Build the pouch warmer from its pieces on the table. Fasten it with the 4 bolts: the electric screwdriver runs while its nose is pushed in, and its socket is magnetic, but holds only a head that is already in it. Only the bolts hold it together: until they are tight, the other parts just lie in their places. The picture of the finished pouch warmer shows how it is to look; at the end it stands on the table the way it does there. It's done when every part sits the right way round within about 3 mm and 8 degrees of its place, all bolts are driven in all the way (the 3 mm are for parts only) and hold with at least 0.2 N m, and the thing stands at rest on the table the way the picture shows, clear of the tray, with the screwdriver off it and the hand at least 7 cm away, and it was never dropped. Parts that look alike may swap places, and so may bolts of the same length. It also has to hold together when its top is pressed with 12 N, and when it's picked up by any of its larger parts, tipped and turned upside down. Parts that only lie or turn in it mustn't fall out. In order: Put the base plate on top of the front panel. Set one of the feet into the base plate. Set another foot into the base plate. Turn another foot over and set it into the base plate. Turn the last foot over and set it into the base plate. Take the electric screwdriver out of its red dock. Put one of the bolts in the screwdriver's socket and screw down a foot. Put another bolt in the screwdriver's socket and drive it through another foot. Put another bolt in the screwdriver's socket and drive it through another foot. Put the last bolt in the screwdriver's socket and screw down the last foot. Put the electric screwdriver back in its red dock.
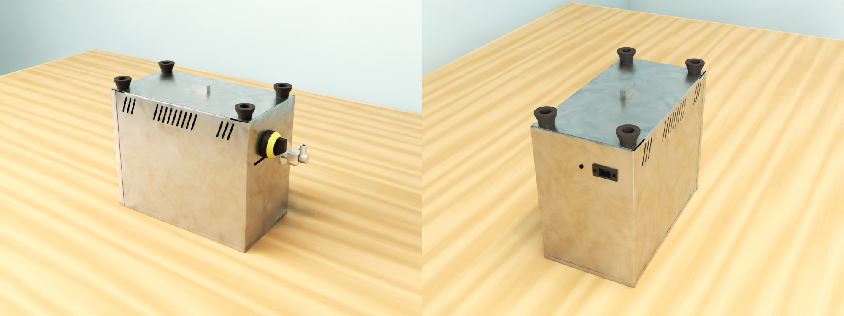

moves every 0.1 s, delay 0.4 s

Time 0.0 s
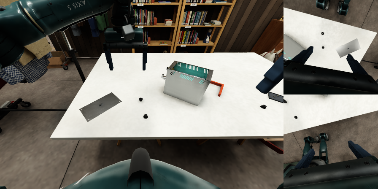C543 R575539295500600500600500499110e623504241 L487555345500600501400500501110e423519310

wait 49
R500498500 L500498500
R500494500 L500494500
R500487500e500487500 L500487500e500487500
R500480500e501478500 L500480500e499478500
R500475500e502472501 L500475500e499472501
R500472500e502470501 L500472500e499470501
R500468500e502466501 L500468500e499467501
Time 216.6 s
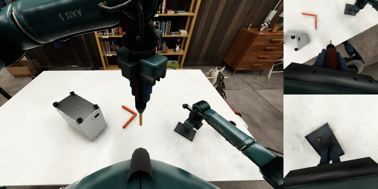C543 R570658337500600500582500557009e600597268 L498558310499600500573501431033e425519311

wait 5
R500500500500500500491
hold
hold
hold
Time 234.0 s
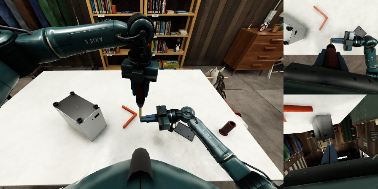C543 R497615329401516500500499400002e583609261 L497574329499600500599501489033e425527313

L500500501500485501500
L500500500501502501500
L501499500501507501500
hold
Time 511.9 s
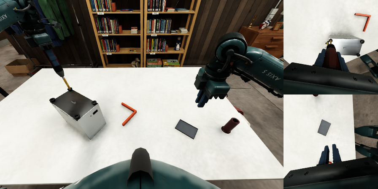C543 R556583325500600500499500400012e614554285 L397564373499600500573501431033e396526300

hold
L500502500
hold
hold
hold
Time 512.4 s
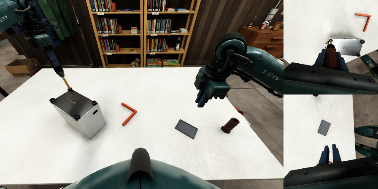C543 R556583325500600500499500400012e614554286 L397564373499600500573501431033e396526300

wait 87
L500501500
L500500500
L500498500
L500498500
L500497499
hold
hold
hold
hold
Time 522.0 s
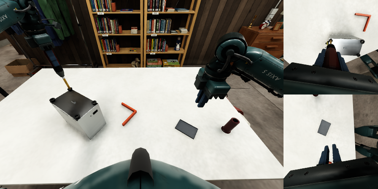C543 R556583325500600500499500400012e614554285 L397564373499600500573501431033e396526300

L500498499
hold
hold
hold
hold
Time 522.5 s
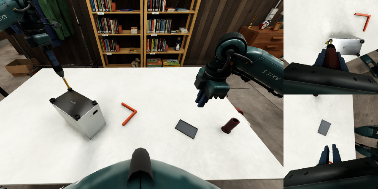C543 R556583325500600500499500400012e614554285 L397564373499600500573501431033e396526300

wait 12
L500500500
L500501500
L500502500
hold
L500500499
hold
hold
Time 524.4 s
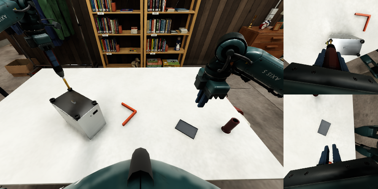C543 R556583325500600500499500400012e614554285 L397564373499600500573501431033e396526300

hold
hold
hold
hold
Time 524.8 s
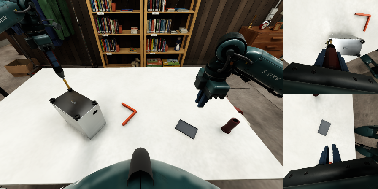C543 R556583325500600500499500400012e614554286 L397565373499600500573501431033e396527300

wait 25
L500501500
L500503500
L500505500
hold
hold
L500504500
hold
hold
L500504501
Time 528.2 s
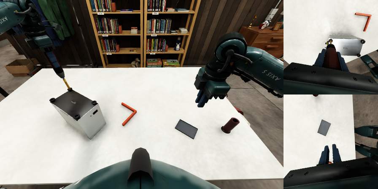C543 R556583325500600500499500400012e614554286 L397565373499600500573501431033e395527300

hold
L500505500
hold
hold
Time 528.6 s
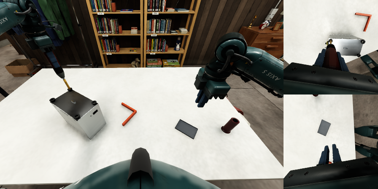C543 R556583325500600500499500400012e614554286 L397565373499600500573501431033e395527300

hold
hold
L500505501
hold
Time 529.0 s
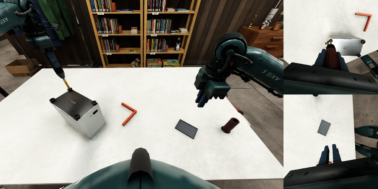C543 R556583325500600500499500400012e614554286 L397566373499600500573501431033e395527300

hold
hold
hold
hold
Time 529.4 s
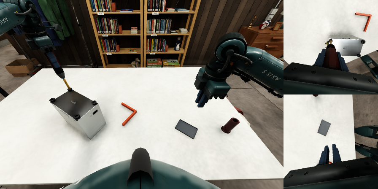C543 R556583325500600500499500400012e614554286 L397566373499600500573501431033e395527300

hold
hold
hold
hold
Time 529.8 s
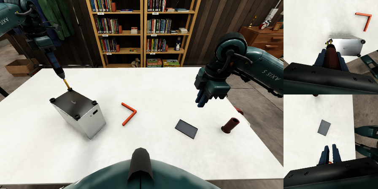C543 R556583325500600500499500400012e614554286 L397566373498600500573501431033e395527300

Le498508500
hold
hold
hold
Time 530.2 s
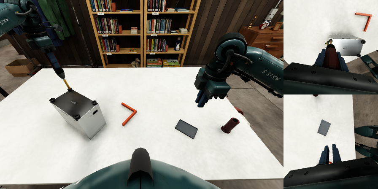C543 R556583325500600500499500400012e614554286 L397566373498600500573501431033e395527300

hold
hold
hold
hold
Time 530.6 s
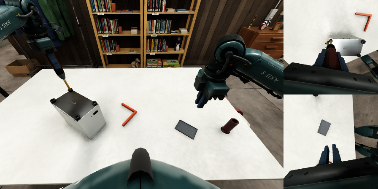C543 R556584325500600500499500400012e614554286 L397567373499600500573501431033e395530300

hold
L500504500
hold
L500505500
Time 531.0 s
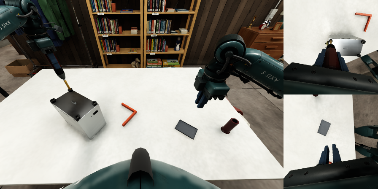C543 R556584325500600500499500400012e614554285 L397567373499600500573501431033e395530300

hold
L500505501
L500505501
hold
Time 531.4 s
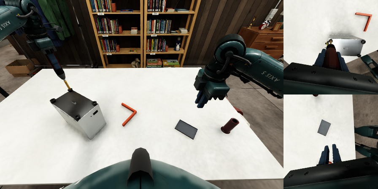C543 R556584325500600500499500400012e614554285 L397567373498600500573501431033e395530300

L500506500
hold
hold
hold
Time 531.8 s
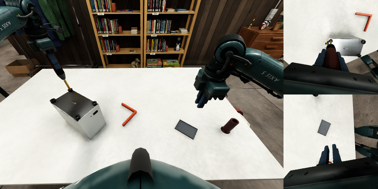C543 R556584325500600500499500400012e614554286 L397568373498600500573501431033e395530300

L500506501
hold
hold
hold
